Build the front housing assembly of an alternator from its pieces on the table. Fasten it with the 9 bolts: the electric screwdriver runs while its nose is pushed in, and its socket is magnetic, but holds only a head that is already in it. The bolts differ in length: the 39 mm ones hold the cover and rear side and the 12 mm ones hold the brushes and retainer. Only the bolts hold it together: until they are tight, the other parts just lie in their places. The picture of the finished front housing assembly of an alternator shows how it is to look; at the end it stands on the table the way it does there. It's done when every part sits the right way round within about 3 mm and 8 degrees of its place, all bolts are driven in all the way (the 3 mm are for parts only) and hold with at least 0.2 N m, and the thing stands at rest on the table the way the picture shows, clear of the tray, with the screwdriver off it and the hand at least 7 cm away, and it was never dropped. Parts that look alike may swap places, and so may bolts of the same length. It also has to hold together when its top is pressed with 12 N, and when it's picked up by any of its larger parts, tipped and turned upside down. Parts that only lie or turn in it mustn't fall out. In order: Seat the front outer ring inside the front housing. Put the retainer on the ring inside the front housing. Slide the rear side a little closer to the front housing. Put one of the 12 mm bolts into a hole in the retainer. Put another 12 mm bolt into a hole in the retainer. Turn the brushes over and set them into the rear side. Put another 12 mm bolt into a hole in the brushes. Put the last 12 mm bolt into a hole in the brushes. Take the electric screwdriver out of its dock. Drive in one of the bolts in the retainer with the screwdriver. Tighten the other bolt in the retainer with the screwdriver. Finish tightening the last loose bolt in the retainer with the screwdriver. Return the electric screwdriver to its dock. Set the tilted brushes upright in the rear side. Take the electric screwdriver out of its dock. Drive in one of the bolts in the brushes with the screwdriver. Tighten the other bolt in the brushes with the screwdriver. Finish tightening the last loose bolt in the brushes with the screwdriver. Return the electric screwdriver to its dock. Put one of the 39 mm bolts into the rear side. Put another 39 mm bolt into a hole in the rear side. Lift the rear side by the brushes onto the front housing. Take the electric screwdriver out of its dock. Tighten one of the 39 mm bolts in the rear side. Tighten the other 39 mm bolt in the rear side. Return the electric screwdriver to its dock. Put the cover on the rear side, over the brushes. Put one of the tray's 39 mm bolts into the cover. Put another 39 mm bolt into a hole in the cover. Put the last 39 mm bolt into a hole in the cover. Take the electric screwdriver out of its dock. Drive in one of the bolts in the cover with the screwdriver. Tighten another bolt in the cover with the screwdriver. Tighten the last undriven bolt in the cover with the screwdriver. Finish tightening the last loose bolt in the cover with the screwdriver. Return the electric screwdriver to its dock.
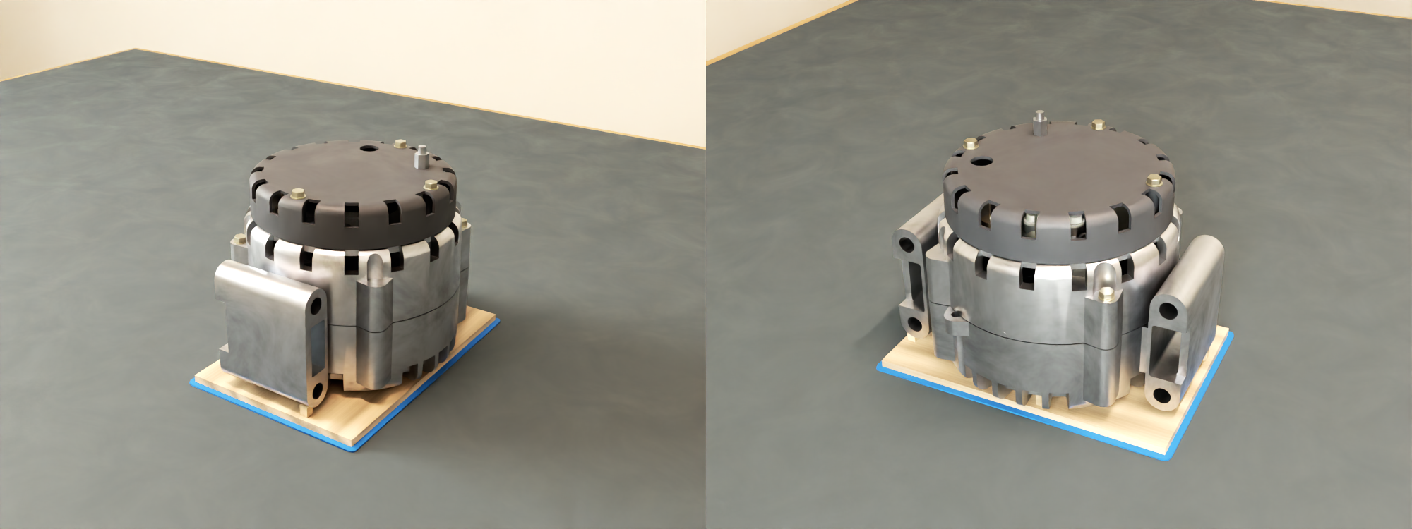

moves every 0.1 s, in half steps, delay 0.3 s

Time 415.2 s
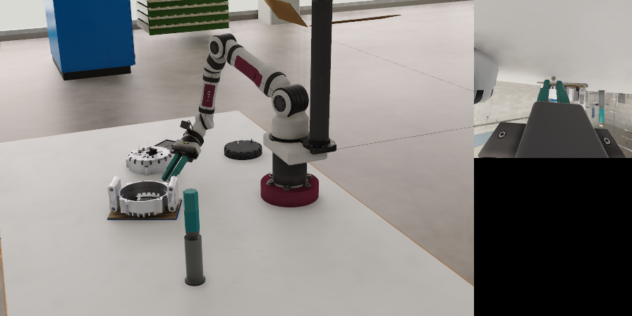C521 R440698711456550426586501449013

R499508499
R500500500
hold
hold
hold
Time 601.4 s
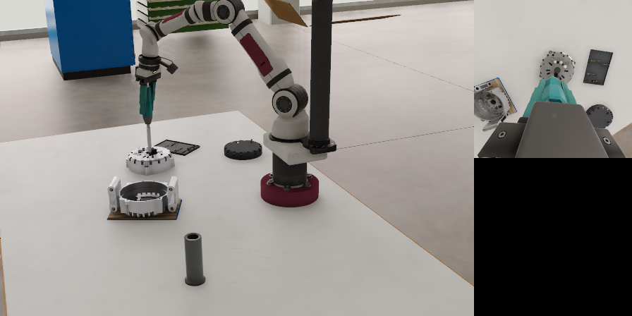C521 R424654745486599507547501588031

hold
hold
hold
hold
hold
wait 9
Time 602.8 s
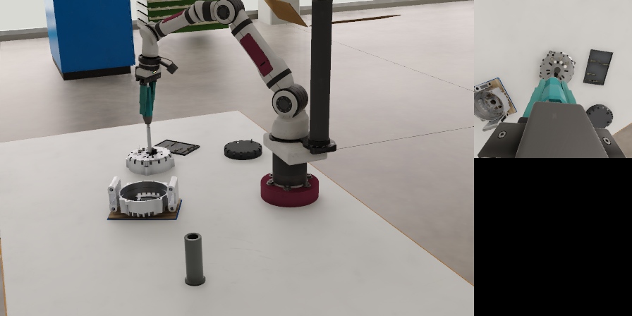C521 R424654745486599507547501588031

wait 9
R499508501
hold
R499508501
hold
hold
hold
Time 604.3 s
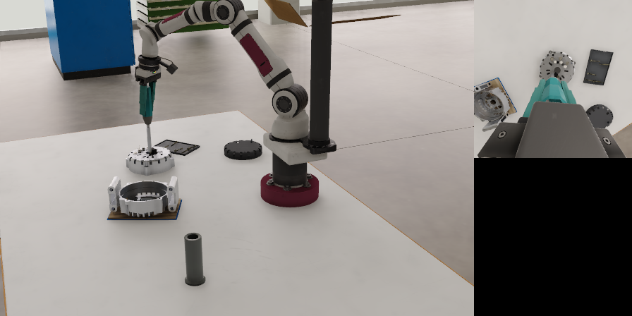C521 R424654745486599507547501588031

hold
hold
hold
hold
hold
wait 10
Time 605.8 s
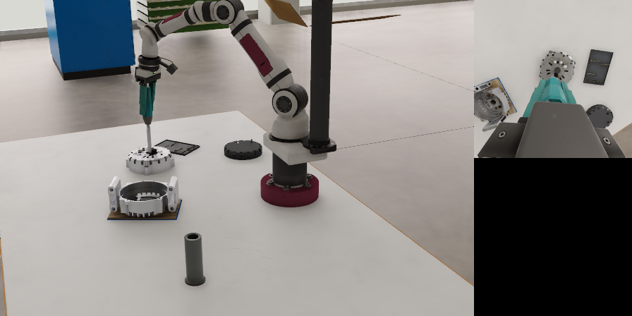C521 R424654745486599507547501588031

hold
hold
hold
hold
hold
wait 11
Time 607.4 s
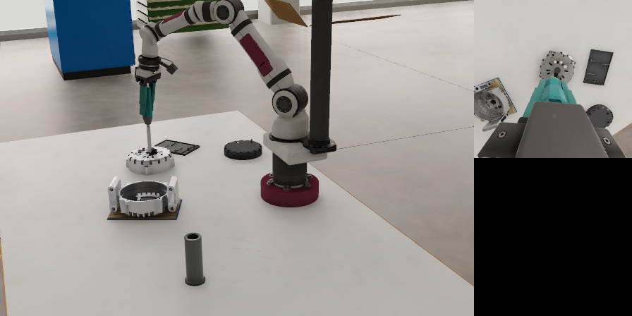C521 R424654745486599507547501588031

hold
hold
hold
hold
hold
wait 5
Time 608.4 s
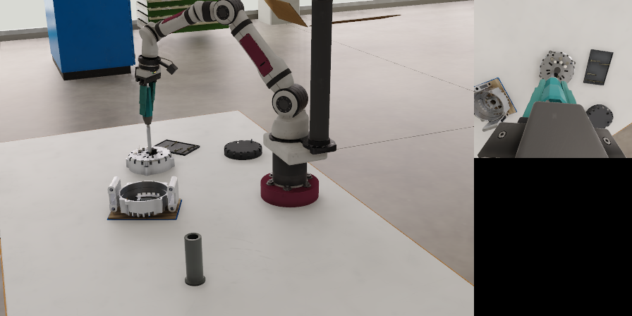C521 R424654745486599507547501588031

hold
hold
hold
hold
hold
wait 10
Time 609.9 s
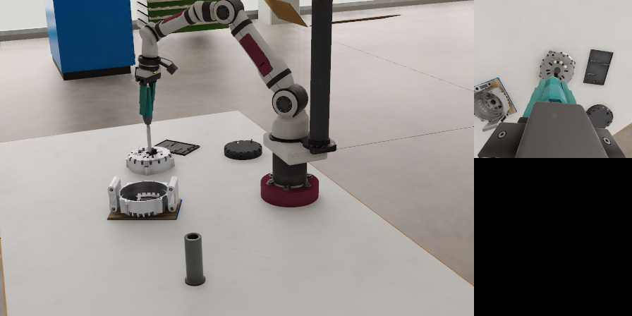C521 R424654745486599507547501588031

hold
hold
hold
hold
hold
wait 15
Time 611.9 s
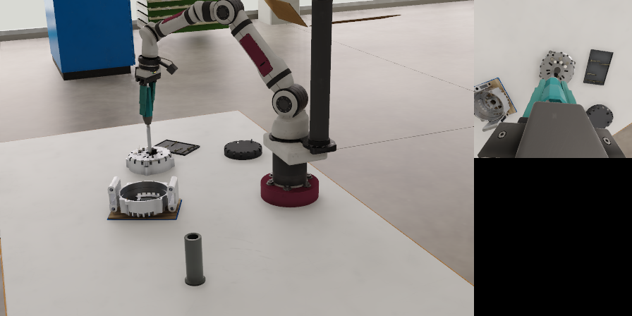C521 R424654745486599507547501588031

hold
hold
hold
hold
hold
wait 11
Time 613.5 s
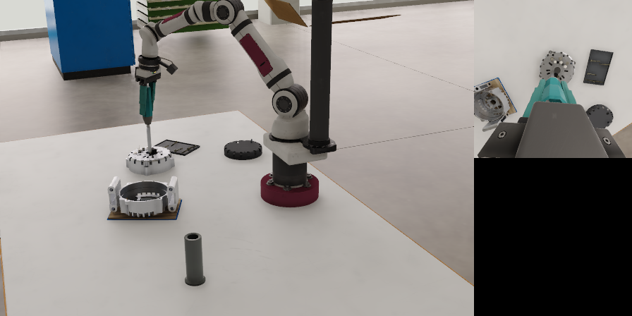C521 R424654745486599507547501588031

hold
hold
hold
hold
hold
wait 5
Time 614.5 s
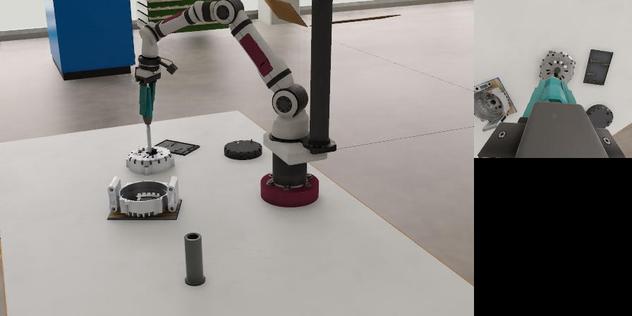C521 R424654745486599507547501588031

hold
R500508503
hold
hold
hold
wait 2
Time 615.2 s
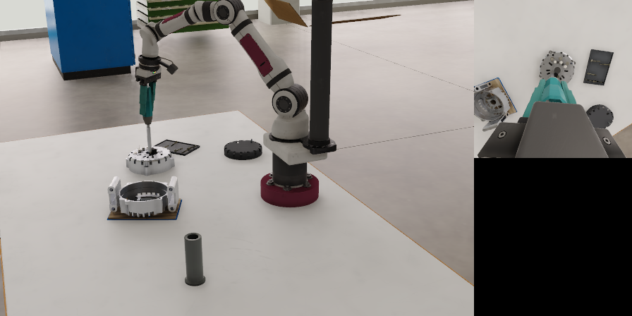C521 R424654745486599506547501588031

hold
hold
hold
hold
hold
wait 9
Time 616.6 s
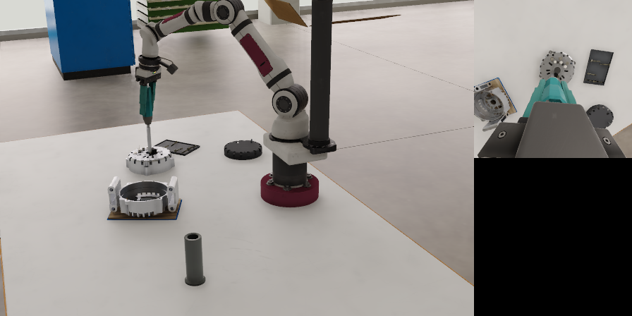C521 R424654745486599506547501588031

hold
hold
hold
hold
hold
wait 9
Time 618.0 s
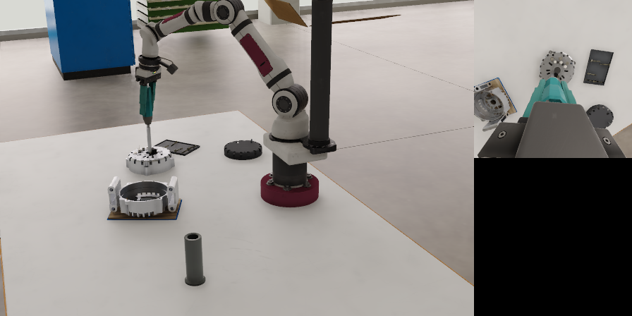C521 R424654745486599506547501588031

hold
hold
hold
hold
hold
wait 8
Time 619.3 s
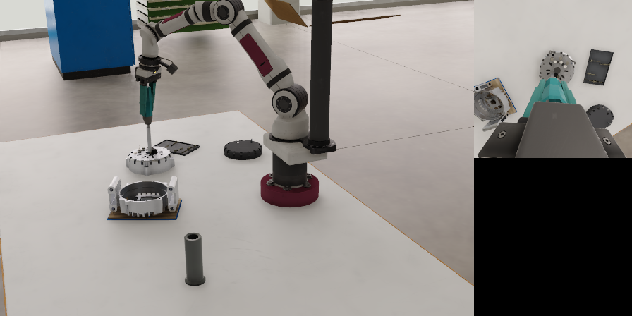C521 R424654745486599506547501588031

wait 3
R500504500
R500494500
R500484500
R499478501
R494474503
R487482504
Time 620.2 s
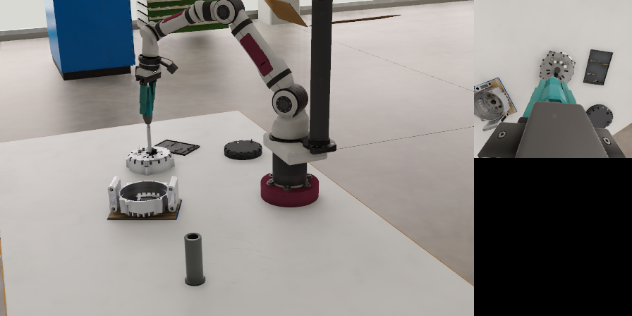C521 R424653745486599507547501588031

R487492504
R494496503
hold
hold
hold
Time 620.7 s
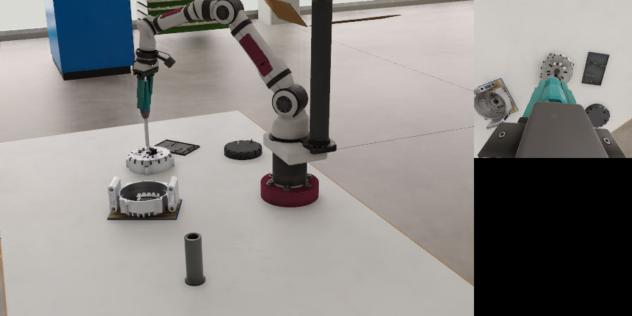C521 R422649746486599507547500588031

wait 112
R506500497
R512504495
R510508496
R507510496
R504506499
hold
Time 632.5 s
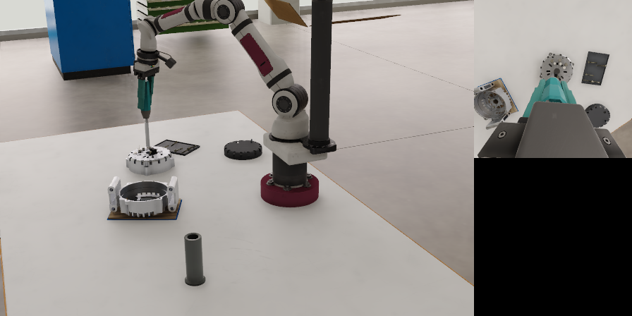C521 R423650745485599507547500588031

hold
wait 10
R500500500
R499504499
R499508499
R500506500
